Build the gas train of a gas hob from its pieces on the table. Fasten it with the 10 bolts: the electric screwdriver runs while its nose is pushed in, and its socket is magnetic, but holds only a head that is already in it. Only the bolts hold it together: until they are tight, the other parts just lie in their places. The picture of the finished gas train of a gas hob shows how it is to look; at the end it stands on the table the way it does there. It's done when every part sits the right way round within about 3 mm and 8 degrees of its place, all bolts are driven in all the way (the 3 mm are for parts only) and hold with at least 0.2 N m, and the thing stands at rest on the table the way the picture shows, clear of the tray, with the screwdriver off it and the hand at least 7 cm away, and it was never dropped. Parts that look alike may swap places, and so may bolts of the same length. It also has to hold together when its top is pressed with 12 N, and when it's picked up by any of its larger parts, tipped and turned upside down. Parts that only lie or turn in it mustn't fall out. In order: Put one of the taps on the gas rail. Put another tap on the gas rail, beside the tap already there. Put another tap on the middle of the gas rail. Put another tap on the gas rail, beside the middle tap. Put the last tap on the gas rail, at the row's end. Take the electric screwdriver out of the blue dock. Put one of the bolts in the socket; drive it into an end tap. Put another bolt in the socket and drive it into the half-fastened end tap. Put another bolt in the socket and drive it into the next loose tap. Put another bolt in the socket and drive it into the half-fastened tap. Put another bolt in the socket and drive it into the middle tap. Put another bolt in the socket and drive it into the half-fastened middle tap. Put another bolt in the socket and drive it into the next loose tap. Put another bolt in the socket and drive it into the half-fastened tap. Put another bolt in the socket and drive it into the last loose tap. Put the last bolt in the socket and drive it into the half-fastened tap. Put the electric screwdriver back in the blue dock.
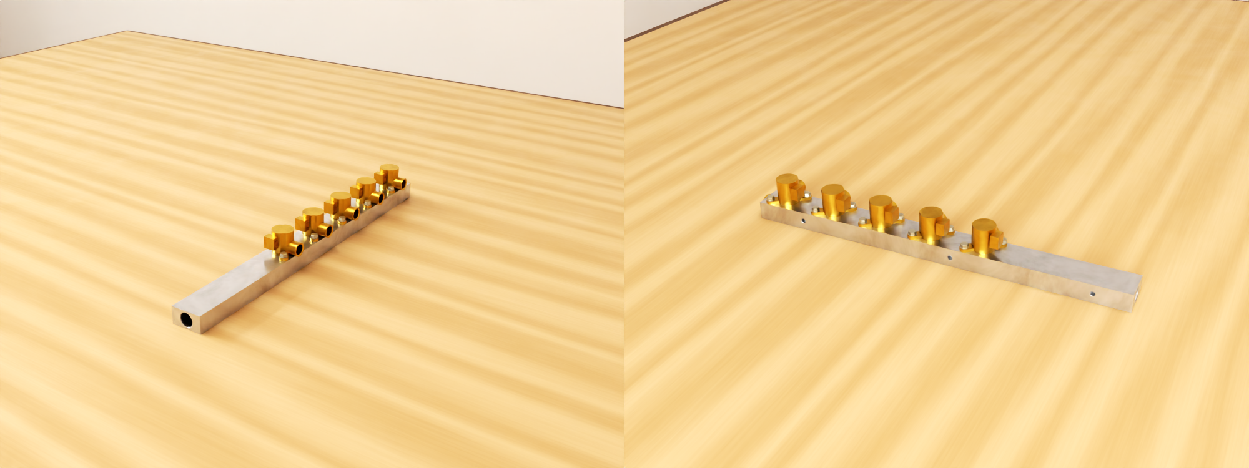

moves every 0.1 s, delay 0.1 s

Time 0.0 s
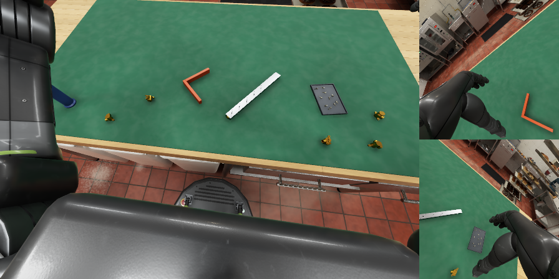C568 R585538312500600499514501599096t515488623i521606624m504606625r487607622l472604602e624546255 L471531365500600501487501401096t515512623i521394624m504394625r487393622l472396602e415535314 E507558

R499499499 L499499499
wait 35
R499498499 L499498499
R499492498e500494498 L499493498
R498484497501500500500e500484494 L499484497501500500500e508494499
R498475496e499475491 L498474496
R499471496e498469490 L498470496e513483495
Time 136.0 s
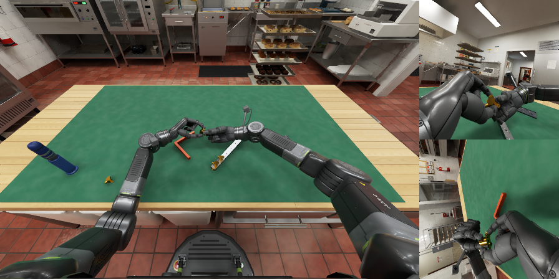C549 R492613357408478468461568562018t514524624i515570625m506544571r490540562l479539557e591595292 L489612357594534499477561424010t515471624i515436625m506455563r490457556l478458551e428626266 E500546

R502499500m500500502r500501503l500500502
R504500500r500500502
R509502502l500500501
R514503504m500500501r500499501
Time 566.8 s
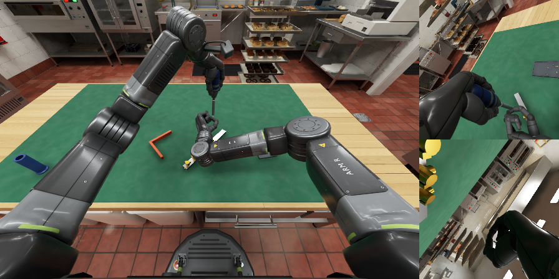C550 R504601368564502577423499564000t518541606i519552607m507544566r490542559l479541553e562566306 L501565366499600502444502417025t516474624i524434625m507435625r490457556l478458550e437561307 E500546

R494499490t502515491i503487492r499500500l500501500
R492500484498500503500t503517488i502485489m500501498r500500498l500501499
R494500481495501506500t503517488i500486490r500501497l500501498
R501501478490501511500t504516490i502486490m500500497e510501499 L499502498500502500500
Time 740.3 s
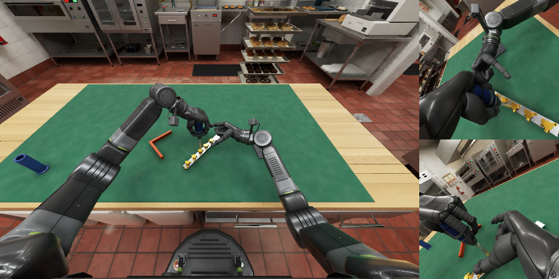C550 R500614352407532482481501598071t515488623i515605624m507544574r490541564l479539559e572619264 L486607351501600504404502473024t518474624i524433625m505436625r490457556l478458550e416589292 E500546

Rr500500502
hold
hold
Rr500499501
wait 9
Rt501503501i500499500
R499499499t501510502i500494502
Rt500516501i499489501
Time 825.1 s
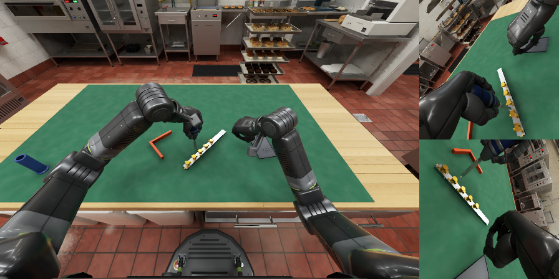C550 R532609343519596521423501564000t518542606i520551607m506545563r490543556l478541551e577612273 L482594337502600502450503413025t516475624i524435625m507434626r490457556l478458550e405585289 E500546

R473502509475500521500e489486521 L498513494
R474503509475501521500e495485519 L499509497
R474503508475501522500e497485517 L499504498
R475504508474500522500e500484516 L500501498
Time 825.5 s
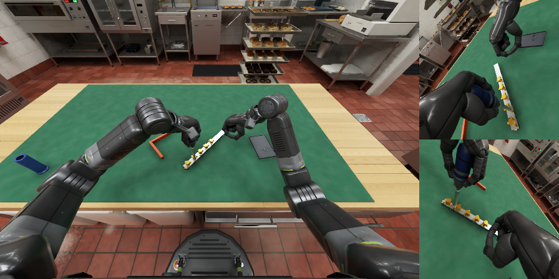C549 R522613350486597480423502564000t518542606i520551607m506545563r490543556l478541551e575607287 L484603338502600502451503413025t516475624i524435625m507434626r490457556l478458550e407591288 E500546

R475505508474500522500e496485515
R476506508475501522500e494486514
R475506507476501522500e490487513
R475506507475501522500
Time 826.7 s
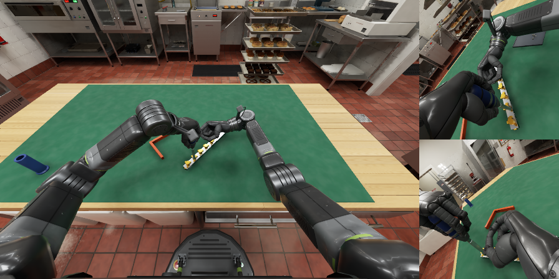C549 R494616349440531426422501563000t518542606i520551607m506545563r490543556l478541551e560602294 L484604337502600502451503413025t516475624i524435625m507434626r490457556l478458550e407591288 E500546

hold
hold
hold
hold
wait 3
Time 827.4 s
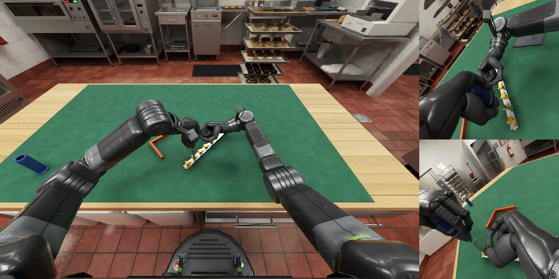C549 R493616348440532426422501563000t518542606i520551607m506545563r490543556l478541551e560603294 L484604337502600502451503413025t516475624i524435625m507434626r490457556l478458550e407591288 E500546

hold
hold
hold
hold
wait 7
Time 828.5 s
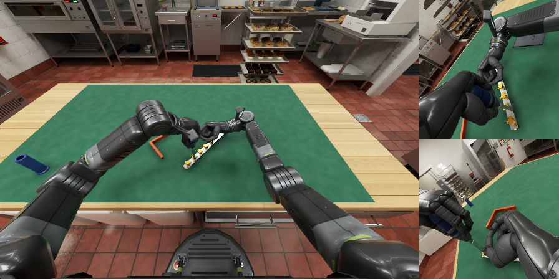C549 R493616348440532426422501563000t518542606i520551607m506545563r490543556l478541551e560603294 L484604337502600502451503413025t516475624i524435625m507434626r490457556l478458550e407591288 E500546

hold
Lt502466487
hold
hold
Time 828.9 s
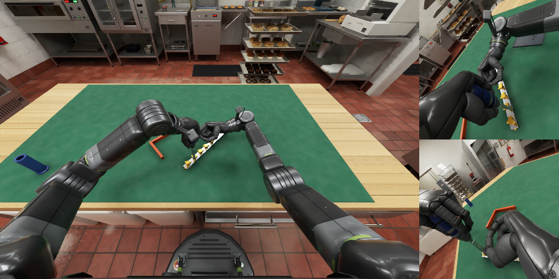C549 R493616348440532426422501563000t518542606i520551607m506545563r490543556l478541551e560603294 L484604337502600502451503413025t515475624i524435625m507434626r490457556l478458550e407591288 E500546

hold
hold
hold
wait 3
Lt503466487
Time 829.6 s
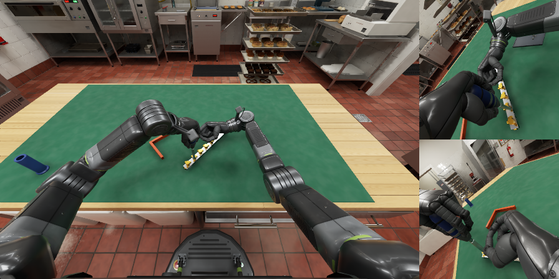C549 R493616348440532426422501563000t518542606i520551607m506545563r490543556l478541551e560603294 L484604337502600502451503413025t515475624i524435625m507434626r490457556l478458550e407591288 E500546

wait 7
Lm499517492
hold
hold
hold
hold
hold
L500499500
L499501500
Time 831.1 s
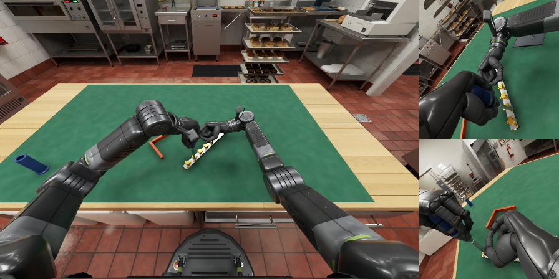C549 R493616348440532426422501563000t518542606i520551607m506545563r490543556l478541551e560603294 L484604337502600502451503413025t515475624i524435625m507434625r490457556l478458550e407591288 E500546

L499504500
L500507499
L501508499
L501506500
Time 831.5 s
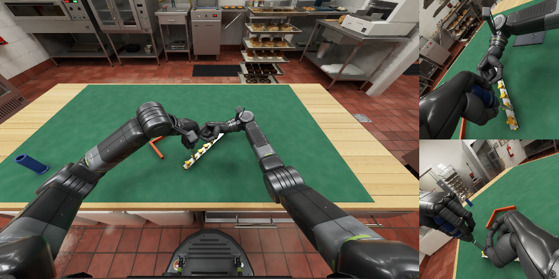C549 R493616348440532426422501563000t518542606i520551607m506545563r490543556l478541551e560603294 L484607338502600502451503413025t515475624i524435625m507434625r490457556l478458550e406593286 E500546

L500503501
L498500500
hold
L498499499
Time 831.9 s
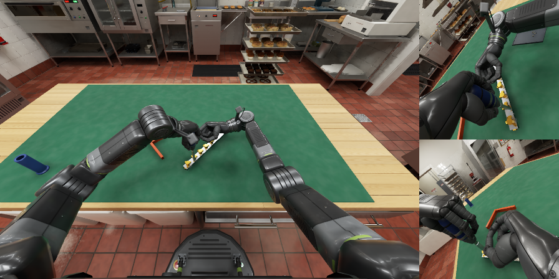C549 R493616348440532426422501563000t518542606i520551607m506545563r490543556l478541551e560603294 L484608338502600502451503413025t515475624i524435625m507434625r490457556l478458550e406593286 E500546

L499499500
hold
L501498499500499501500
L502498499
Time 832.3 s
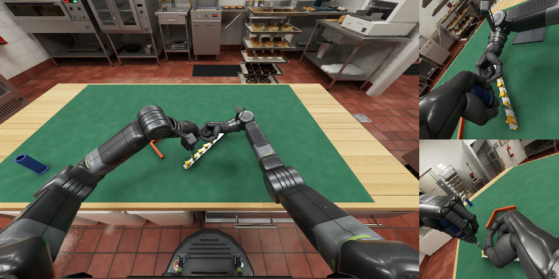C549 R493616348440532426422501563000t518542606i520551607m506545563r490543556l478541551e560603294 L483608338502600502451503413025t515475624i524435625m507434625r490457556l478458550e406593286 E500546

L503498499
L503498498
L501498498
L500499499
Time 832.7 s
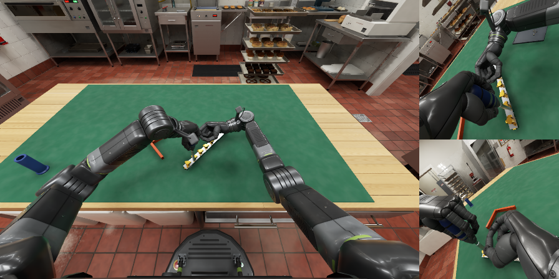C549 R493616348440532426422501563000t518542606i520551607m506545563r490543556l478541551e560603294 L484609338502600502452502413025t515475624i524435625m507434625r490457556l478458550e406593286 E500546

hold
hold
L500499499
hold
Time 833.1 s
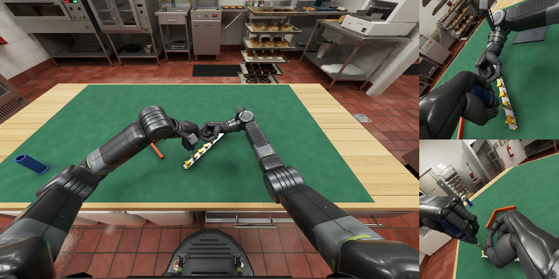C549 R493616348440532426422501563000t518542606i520551607m506545563r490543556l478541551e560603294 L484609338502600502452502413025t515475624i524435625m507434625r490457556l478458550e406593286 E500546

hold
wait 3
Le509514496
hold
hold
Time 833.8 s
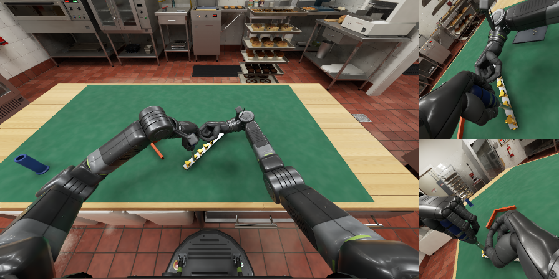C549 R493616348440532426422501563000t518542606i520551607m506545563r490543556l478541551e560603294 L483609338502600501451502413025t515475624i524435625m507434625r490457556l478458550e408597285 E500546

hold
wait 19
Rt502515492i501491497
Rt502504505i498502511m500499502
Rt499479518i495530520m500499505r500499502l501500501
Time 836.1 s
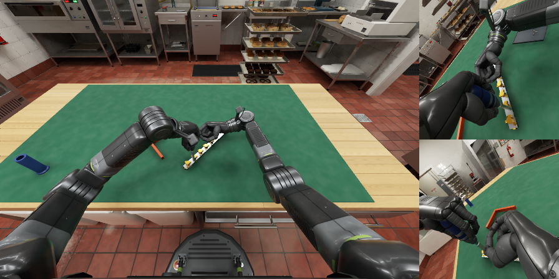C549 R493616348440532426422501563000t518543607i520551608m506545563r490543556l478541551e560603294 L483609338502600502452502413025t515475624i524435625m507434625r490457556l478458550e408597285 E500546

Rt495454517i495549516m500498508r500497506l501499504
Rt497452510i498544505m500499509r500498508l501498506
Rt499468500i500523497m500500506l500499504
Rt500484496i500510497r500500504
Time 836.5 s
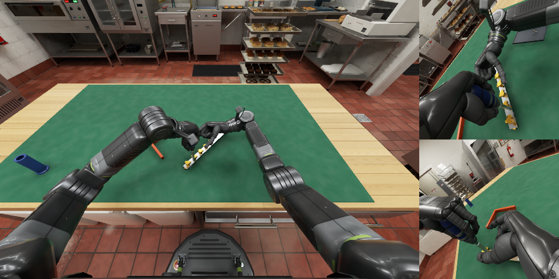C549 R493616348440532426422501563050t515504627i515596627m506543571r490540562l479540555e560603294 L483609338502600502452502413025t515475624i524435625m507434625r490457556l478458550e408597285 E500546

Rt500492498l500500502
hold
Rr500500501
Rl500500501
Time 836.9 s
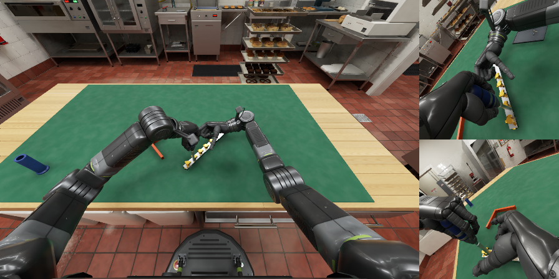C549 R493616348440532426422501563071t515488623i515604624m506544574r490540566l478540558e560603294 L483609338502600502452502413025t515475624i524435625m507434625r490457556l478458550e408597285 E500546

hold
hold
Rl501499501
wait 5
Ri500499500
R500499498t500506501i500494501
R499500497t500511501i500489501
R497500496t500512501i500491500
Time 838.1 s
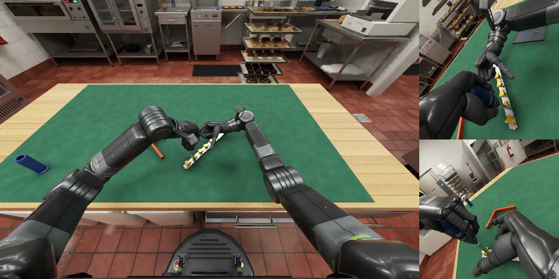C549 R493616348440532426422501563064t515491624i515597626m506544574r490540566l479539560e560603293 L483609338502600502452502413025t515475624i524435625m507434625r490457556l478458550e408597285 E500546

R496500495t500513500
R495499495t500512500i500493499
R495500494t500513500i500490500
R494500493t500513500i500489500
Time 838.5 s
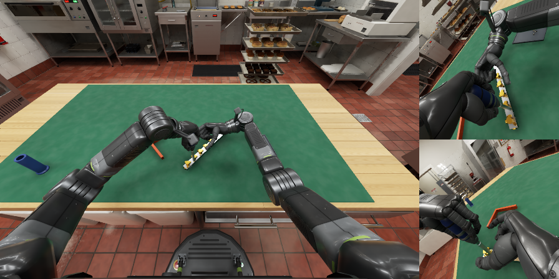C549 R491616346440532426422501563043t515507624i515587626m506544574r490540566l479539560e559605292 L483609338502600502452502413025t515475624i524435625m507434625r490457556l478458550e409597285 E500546

R494500493t500511500i500489500
R492499492t500504500i500495500r500500499l500500499
R491499489t501515497i502484497m500500498r500500497l500501498
R490499487t502527493i503473493m500500497l500500497
